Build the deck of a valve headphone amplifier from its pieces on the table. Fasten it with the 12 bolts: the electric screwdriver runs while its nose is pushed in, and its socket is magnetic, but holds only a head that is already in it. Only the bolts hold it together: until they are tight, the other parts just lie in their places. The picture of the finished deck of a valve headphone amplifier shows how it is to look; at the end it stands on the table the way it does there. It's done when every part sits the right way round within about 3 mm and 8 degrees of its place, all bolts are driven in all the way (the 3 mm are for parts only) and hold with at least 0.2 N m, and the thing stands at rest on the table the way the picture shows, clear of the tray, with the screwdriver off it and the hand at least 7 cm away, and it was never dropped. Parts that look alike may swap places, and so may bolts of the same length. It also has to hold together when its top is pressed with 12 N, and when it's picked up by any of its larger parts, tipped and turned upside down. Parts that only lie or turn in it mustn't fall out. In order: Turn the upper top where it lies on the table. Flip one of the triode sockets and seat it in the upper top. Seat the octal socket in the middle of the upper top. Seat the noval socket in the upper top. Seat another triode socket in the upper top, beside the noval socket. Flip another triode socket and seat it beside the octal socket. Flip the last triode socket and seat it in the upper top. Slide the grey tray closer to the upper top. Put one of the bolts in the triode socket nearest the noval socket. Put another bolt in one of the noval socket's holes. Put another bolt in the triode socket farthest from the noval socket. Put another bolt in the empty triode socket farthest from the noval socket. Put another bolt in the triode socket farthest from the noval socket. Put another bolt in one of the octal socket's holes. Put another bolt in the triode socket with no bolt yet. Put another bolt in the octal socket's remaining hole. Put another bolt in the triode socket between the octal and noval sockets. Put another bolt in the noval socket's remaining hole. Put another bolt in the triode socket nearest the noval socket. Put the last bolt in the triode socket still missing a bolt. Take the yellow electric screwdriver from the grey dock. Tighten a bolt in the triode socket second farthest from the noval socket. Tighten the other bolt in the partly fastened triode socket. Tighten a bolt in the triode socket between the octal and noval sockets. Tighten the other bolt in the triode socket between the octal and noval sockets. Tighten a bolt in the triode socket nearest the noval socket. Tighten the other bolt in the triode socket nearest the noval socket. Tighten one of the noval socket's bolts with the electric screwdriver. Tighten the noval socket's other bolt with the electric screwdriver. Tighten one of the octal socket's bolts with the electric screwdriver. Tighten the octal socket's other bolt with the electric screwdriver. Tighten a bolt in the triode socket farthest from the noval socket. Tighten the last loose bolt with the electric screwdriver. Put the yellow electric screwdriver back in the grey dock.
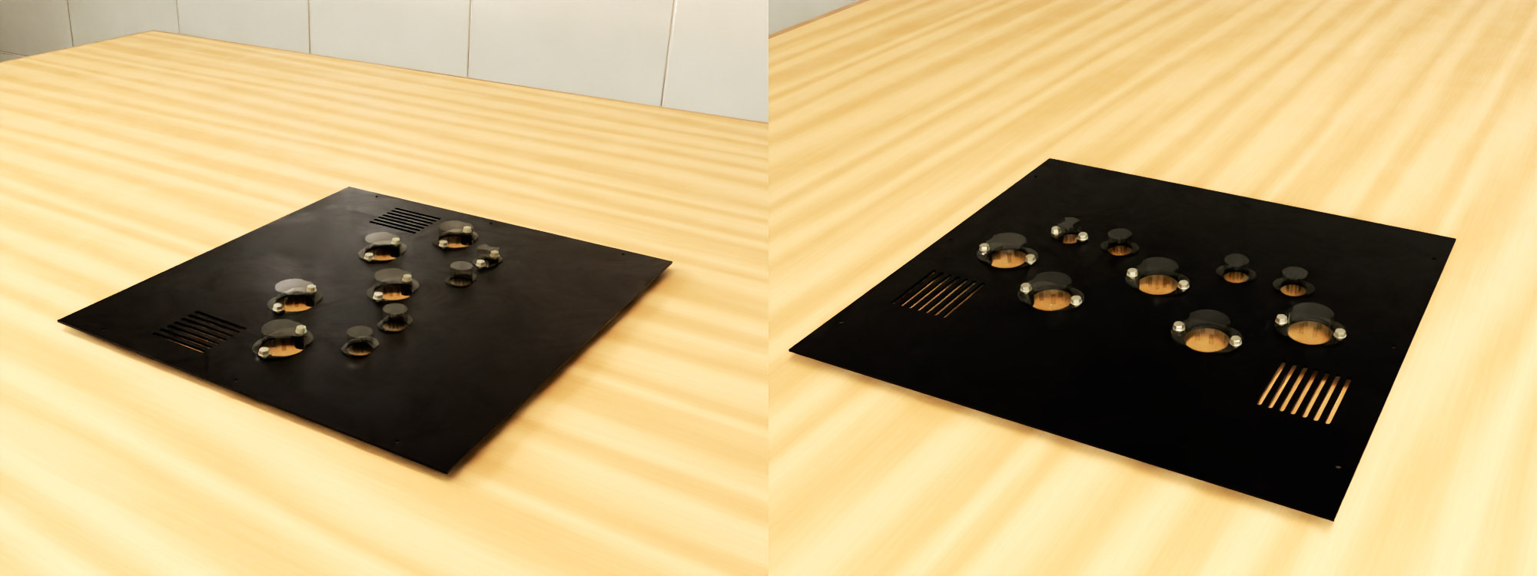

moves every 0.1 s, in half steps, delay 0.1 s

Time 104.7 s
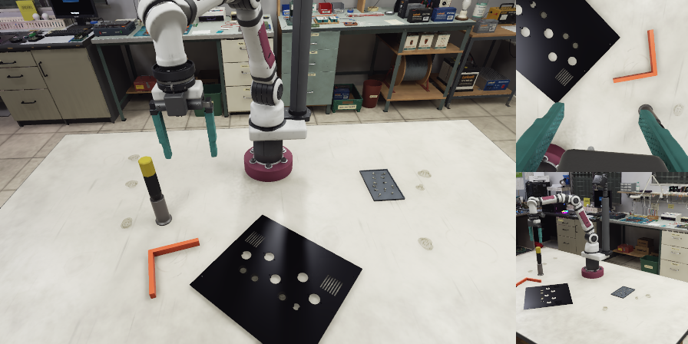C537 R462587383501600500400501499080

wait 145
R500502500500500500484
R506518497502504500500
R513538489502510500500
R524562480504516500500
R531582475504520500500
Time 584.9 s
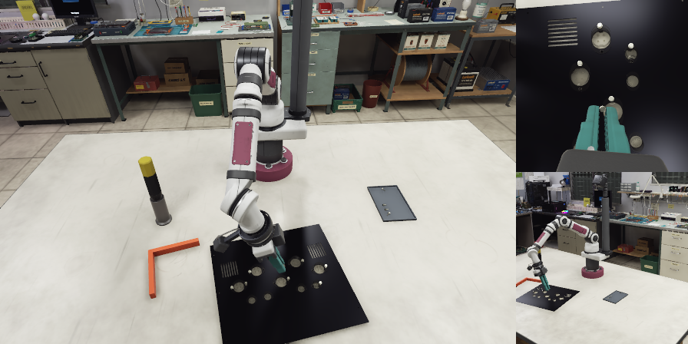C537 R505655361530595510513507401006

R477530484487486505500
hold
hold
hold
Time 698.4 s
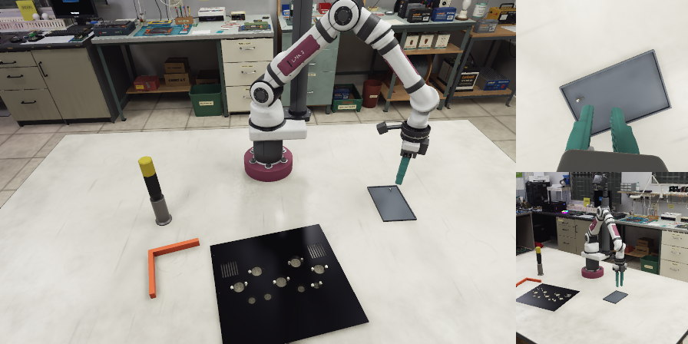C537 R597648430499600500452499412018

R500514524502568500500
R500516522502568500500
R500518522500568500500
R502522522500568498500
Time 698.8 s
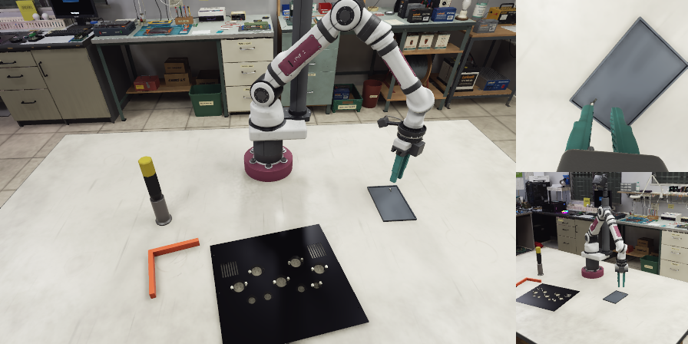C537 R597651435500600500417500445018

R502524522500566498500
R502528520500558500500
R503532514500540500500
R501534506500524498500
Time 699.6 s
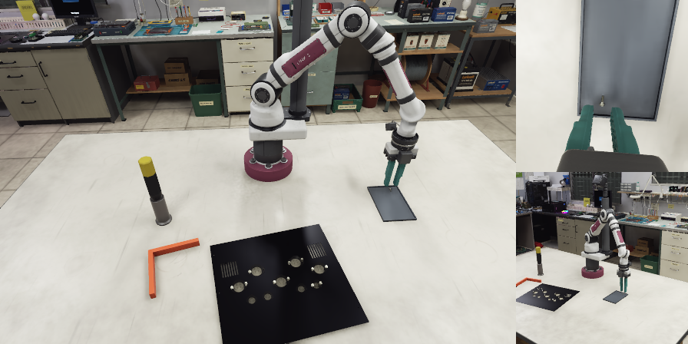C537 R597661441500600500400500498018

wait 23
R500502500500500500493
R500508500
R502514500
R502518500
R502518500500498500500
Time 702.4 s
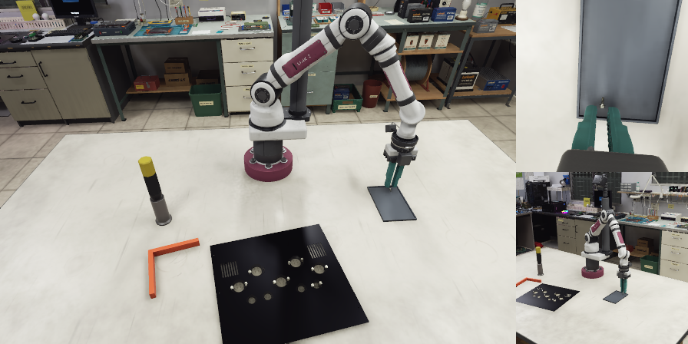C537 R597663441500600500400500498011

R500514500
R498510500
hold
R500502500
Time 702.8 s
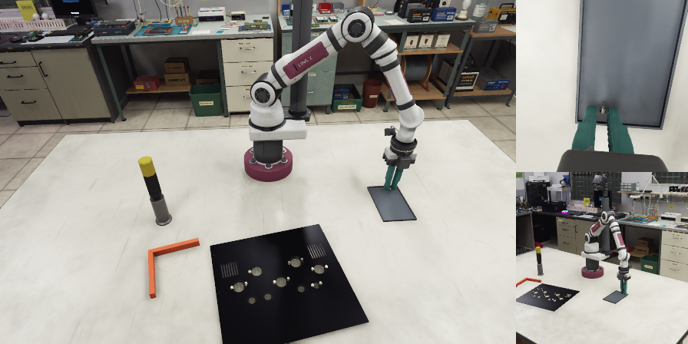C537 R597666441500600500400500497011

hold
R500502500500500500489
hold
hold
hold
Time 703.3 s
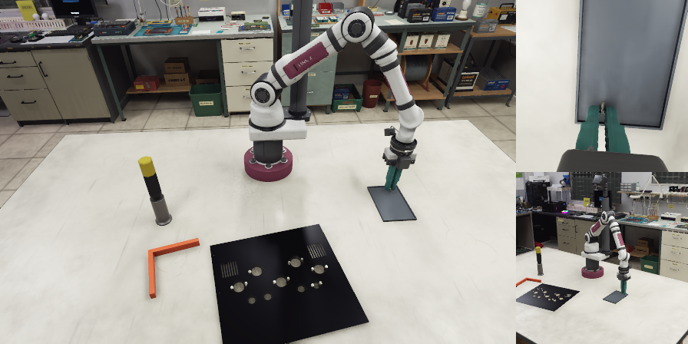C537 R597666441500600500400500497006

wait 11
R500498500
R500482498
R501466494500502500500
R495466465500510500500
R490480433500520502500
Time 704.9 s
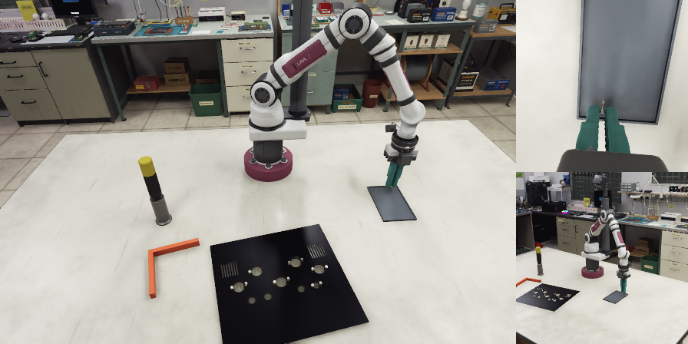C537 R597661440501600500400501498006

R486498412500526502500
R484510410498526500500
R487520426498520500500
R493526449498514500500
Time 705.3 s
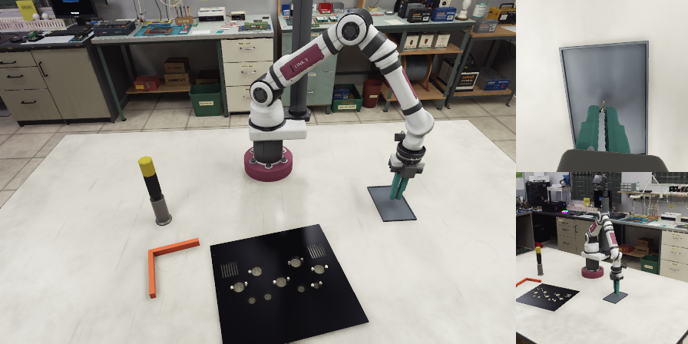C537 R595661423500600501401500515006

R498522476
R499516490
R500510498
R500506498
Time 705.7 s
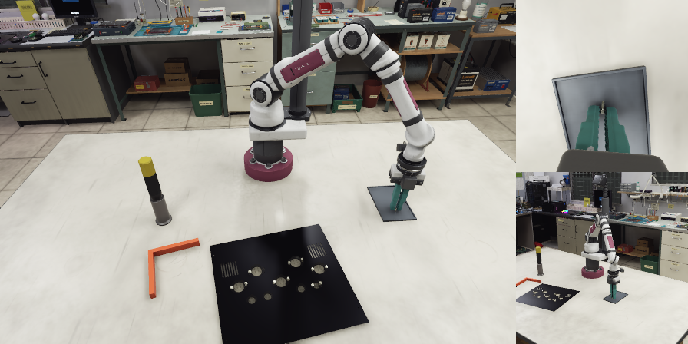C537 R594665418500600500402500519006

hold
hold
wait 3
R500500500500500500514
R500500500500500500505
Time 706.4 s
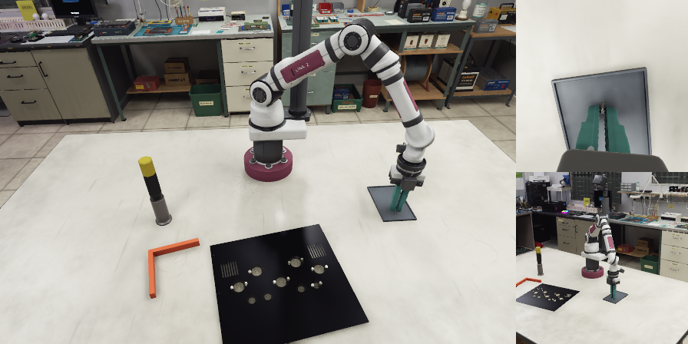C537 R594666418500600500402500519006

hold
hold
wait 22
R500492500
R500476500
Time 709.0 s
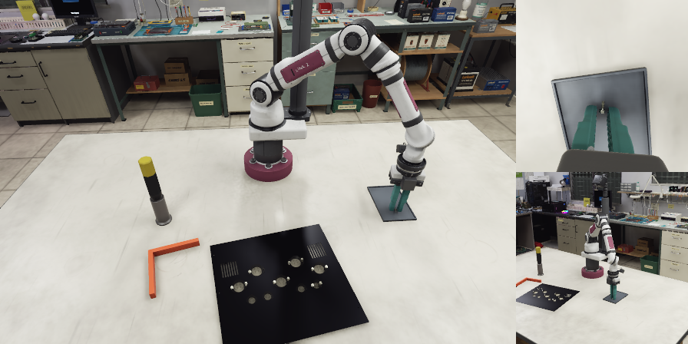C537 R594666418500600500402500519011

R500462500492502503500
R500456500481504506507
R502466500473506507500
R502482500469508505500
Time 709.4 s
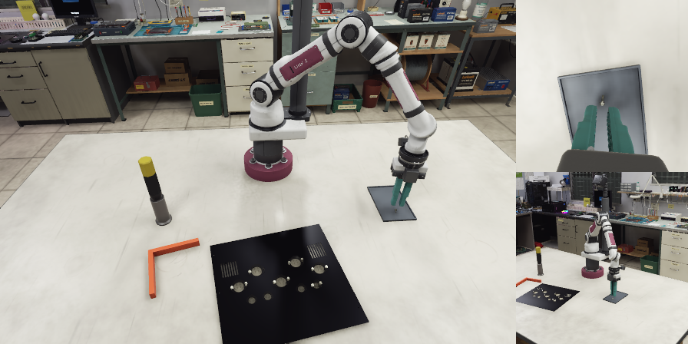C537 R594659418498600494402499521012

R502504500476506504500
R502524498
R498526498
R498514500
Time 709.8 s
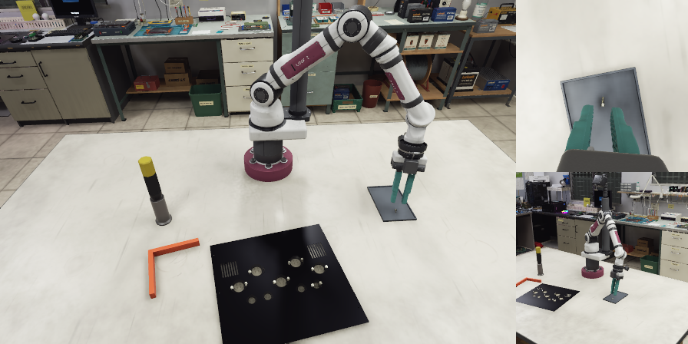C537 R594659418495597478403500524018

hold
hold
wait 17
R500502500500500500493
R500510498500498500500
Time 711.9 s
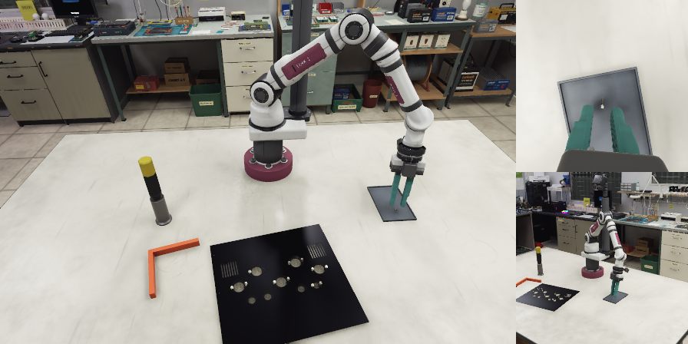C537 R594661418495598479403500524018

R500516496500494500500
R498518496500496500504
R498516498
R498512498
